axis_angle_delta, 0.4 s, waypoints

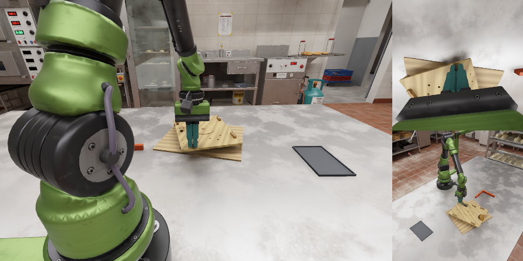R 307 -124 49, -5 0 -100, -4 100 0, 5. Camera -174 -122 314, 90 -2 -43, -3 -100 -1

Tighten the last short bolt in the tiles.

position: -0.1 -0.1 -0.1; rotation: 0.06 0.01 -1.00 0.5; gripper: 0.7
